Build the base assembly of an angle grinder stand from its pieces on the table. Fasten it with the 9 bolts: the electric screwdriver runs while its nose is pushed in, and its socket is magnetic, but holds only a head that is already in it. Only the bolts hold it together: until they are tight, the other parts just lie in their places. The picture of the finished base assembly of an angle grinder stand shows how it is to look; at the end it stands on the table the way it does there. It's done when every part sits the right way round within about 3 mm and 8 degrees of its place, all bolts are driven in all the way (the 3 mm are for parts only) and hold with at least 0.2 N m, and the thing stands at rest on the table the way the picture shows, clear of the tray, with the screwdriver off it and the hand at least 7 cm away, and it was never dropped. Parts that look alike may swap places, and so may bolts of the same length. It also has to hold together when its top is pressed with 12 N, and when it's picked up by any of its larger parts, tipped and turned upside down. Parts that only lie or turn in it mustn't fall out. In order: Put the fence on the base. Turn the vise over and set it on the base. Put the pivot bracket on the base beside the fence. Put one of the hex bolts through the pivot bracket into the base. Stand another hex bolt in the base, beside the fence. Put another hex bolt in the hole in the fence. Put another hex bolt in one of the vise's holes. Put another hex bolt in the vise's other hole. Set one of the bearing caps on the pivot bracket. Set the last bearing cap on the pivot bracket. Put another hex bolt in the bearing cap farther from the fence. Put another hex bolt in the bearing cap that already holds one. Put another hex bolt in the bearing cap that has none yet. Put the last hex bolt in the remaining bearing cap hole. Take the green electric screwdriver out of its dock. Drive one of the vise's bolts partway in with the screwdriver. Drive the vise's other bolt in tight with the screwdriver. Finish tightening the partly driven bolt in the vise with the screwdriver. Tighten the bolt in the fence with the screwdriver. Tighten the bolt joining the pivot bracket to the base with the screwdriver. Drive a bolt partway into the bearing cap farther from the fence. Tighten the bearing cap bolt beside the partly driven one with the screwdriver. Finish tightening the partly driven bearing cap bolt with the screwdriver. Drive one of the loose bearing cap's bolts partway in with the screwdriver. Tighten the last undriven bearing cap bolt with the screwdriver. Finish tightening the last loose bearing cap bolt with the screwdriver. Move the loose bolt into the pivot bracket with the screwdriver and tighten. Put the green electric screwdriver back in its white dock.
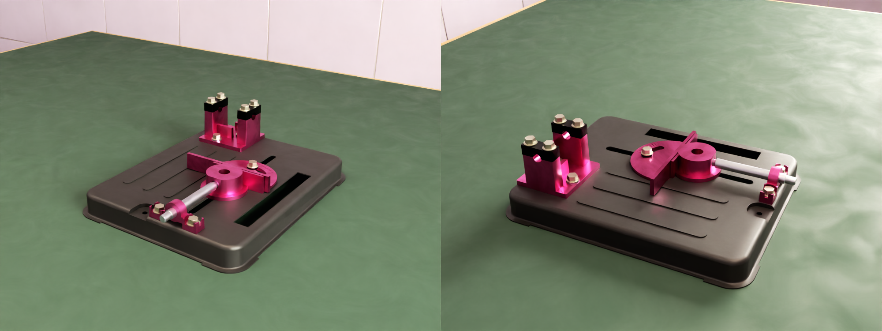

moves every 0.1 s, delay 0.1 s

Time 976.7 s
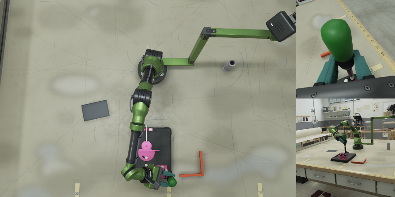C579 R529786208582553478475500403036e495740296

hold
hold
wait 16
R498502500
R495506499501500500500
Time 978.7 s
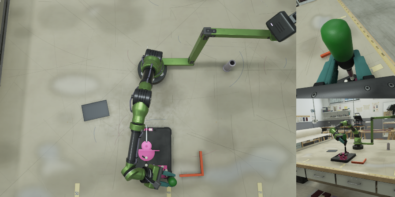C579 R529787208582553478475499403036e495740296

R494509499
R497510500
R500510500
R500512500
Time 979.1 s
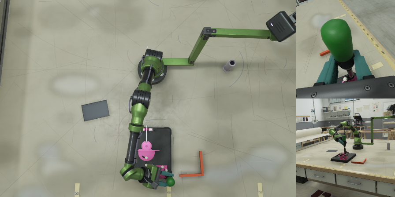C579 R528790208583552479475500403036e494741295

hold
hold
R499507500
hold
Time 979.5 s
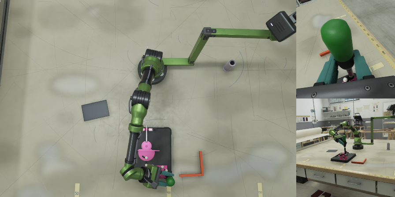C579 R528790208583551479475501403036e494742295

hold
R498508501500501502500
hold
R498507500501500503500
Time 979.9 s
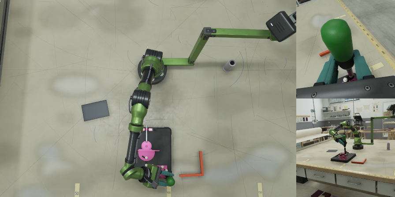C579 R528790208583551478474500403036e494741295

hold
R498508501501500503500
R497508502
R497509502501500503500
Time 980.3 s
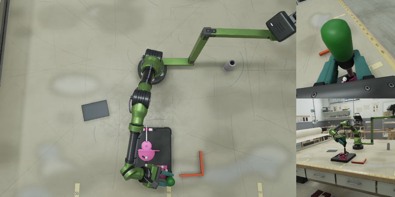C579 R528790208582553478474500403036e494741295

R497508501501500503500
R497509501
hold
hold
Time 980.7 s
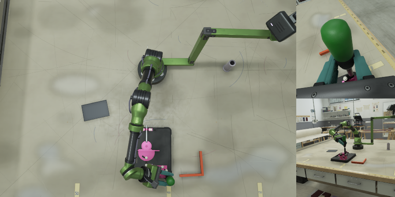C579 R528790208582553478474500403036e494741295

hold
hold
hold
hold
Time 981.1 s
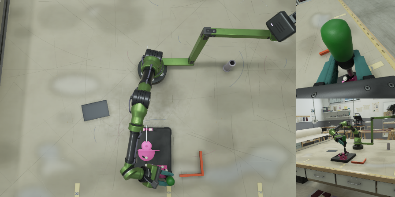C579 R528790208582552478474500403036e494741295

hold
hold
hold
hold
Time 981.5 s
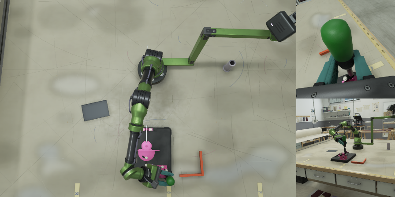C579 R528790208582552478474500403036e494741295

hold
hold
R497510501
hold
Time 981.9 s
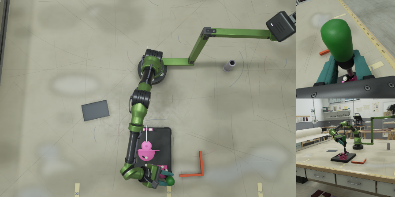C579 R528790208582552478475500403036e494741295

hold
hold
hold
hold
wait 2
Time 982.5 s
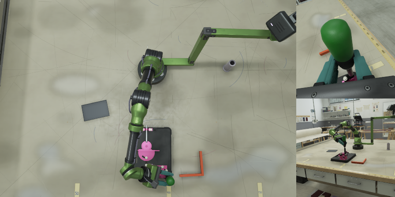C579 R528790208582552478475500403036e494741295

hold
hold
hold
hold
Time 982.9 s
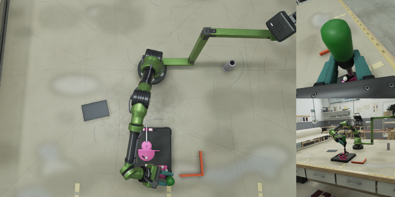C579 R528790208582552478475500403036e494741295

hold
hold
hold
hold
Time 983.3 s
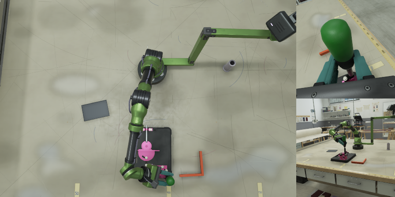C579 R528790208582552478475500403036e494741295

hold
R497508501
R497505501
R497501501
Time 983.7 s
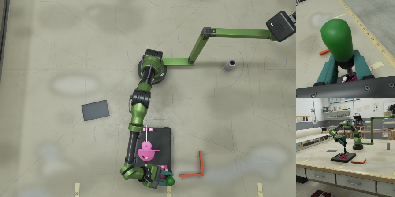C579 R528790209582553478475500403036e494741295

R497496501
R499492500501500502500
R503489499500500500500
R505490498
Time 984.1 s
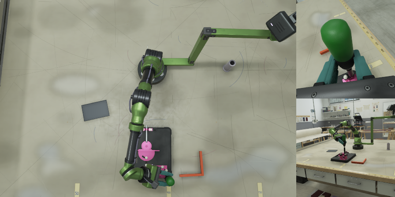C579 R527787208581555479474500403036e495740296

R505494499499500498500
R504497499
R503499499
R502500500500500499500
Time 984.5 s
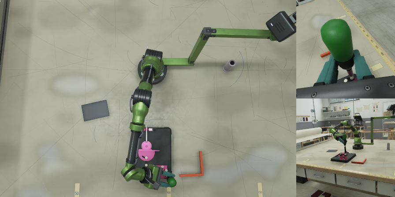C579 R529786208582553478474500403036e495740296

hold
hold
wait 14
R499500500
R496504500
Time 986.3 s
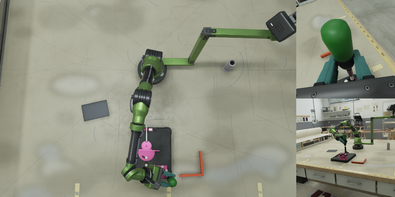C579 R529786208582553478474500403036e495740296

R494508500500500501500
R496510501
R499510501
R500510500
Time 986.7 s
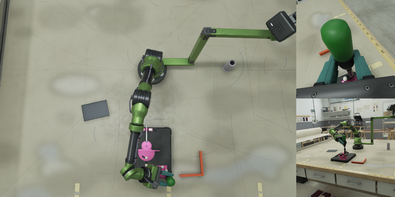C579 R528790208582553478474500403036e494741295

R500509500
hold
hold
R501506500
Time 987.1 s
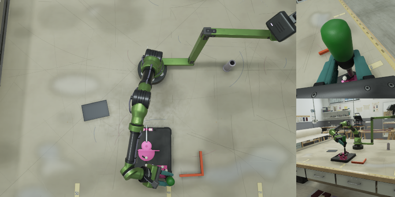C579 R527791208582553478474500403036e494741295

hold
R502505500
R502505500500500500500
R502506500
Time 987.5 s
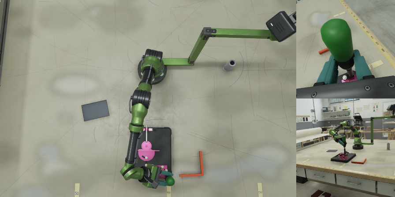C579 R527792208581554478474500403036e494741295

hold
R501506500500500500500
R500506500500500501500
R499506501
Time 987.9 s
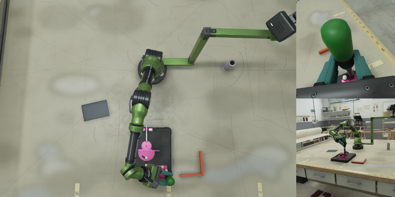C579 R527792208581554478474500403036e494741295

R499507501500500502500
hold
R498507500501500502500
R498507500
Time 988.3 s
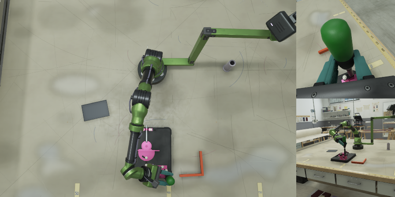C579 R527792208581554478474500403036e494741295

hold
hold
hold
hold
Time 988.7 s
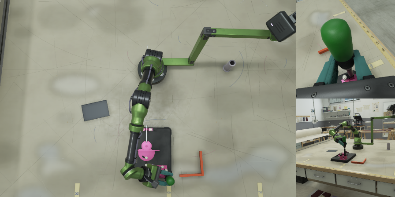C579 R527792208581554478474500403036e494741295

hold
hold
hold
hold
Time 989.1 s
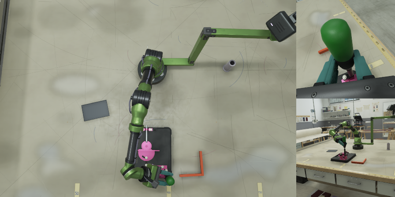C579 R527792208581554478474500403036e494741295

hold
hold
R499506501
R499507501
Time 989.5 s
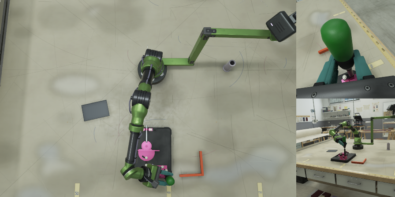C579 R527793208581554478474500403036e494741295

hold
R498507500
hold
hold
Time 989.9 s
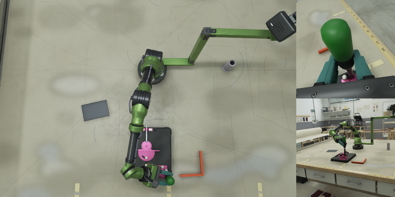C579 R527793208581554478474500403036e494741295

R499507501
hold
hold
R499507500
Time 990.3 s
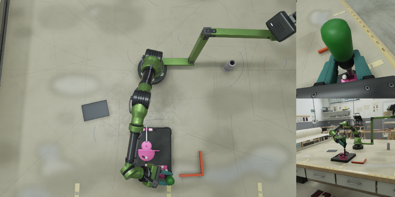C579 R527793209581554479475500403036e494741295

R499507500
R499508500
hold
hold
hold
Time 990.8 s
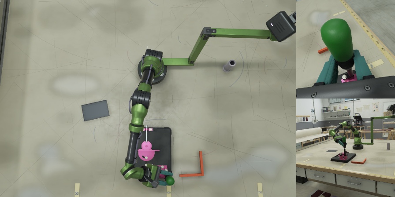C579 R527793208581554478474500403036e494741295

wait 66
R499506500
R499504500
R499499501
R498494501
R498491503
R498485507500500500500
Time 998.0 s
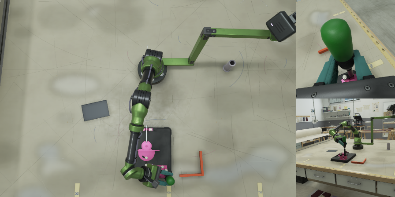C579 R527792209581555478474500403036e494740295

R498487510
R500492511500499499500
R501498510500500498500
R501500506
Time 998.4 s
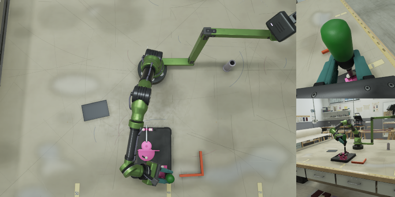C579 R527788213581554479475500403036e494736299

R500501503
hold
hold
hold
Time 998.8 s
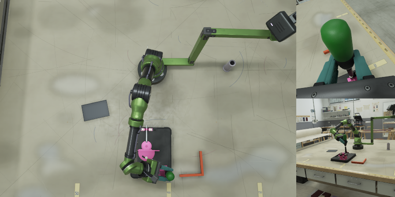C579 R527788214582553478474500403036e494735300

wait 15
R499500501
R500504501
R500507501
R500508501
R500508500
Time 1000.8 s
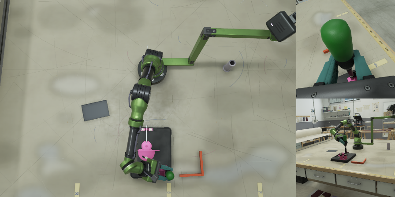C579 R527790214582553478474500403036e494735300

R500510500
R500509501
R500507501
hold
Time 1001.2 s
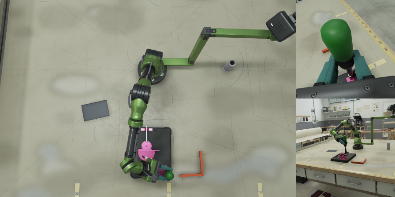C579 R527791214582553477474499404036e494736300

hold
R502507502501499501500
hold
R502507501501500501500
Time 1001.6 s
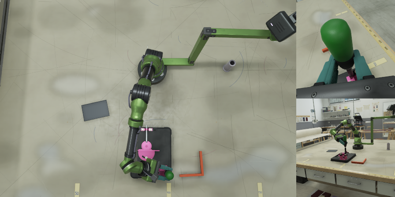C579 R527792215581554479475500403036e494736299

hold
R498507500500500503500
hold
R500507500
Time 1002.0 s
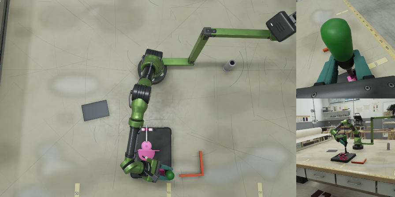C579 R527792215581554479475500403036e494736299

hold
hold
hold
R499504501
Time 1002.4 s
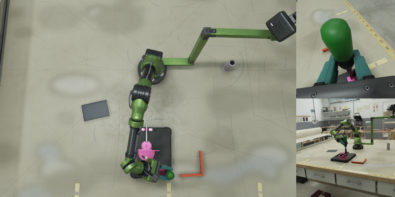C579 R527792215581554478475499403036e494736299

R499506501
hold
R498506501
R498507501
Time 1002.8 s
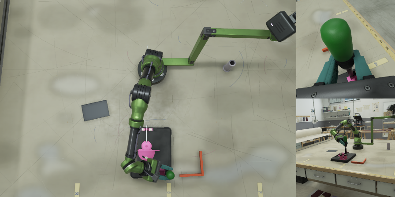C579 R527793215581554478475499403036e494736299

hold
hold
R499507501
hold
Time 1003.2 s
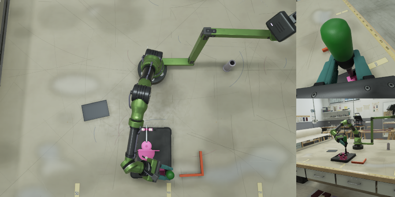C579 R527793215581554478474499403036e494736299

R499507501
hold
hold
hold
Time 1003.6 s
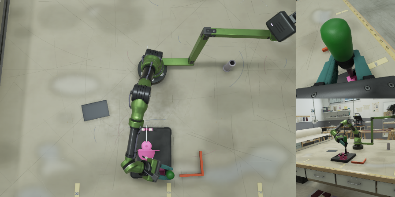C579 R527793215581554478475499403036e494736299

hold
hold
hold
hold
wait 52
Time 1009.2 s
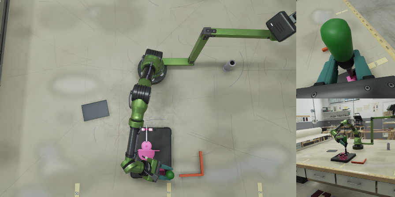C579 R527793215581554478475499403036e494736299

hold
hold
hold
hold
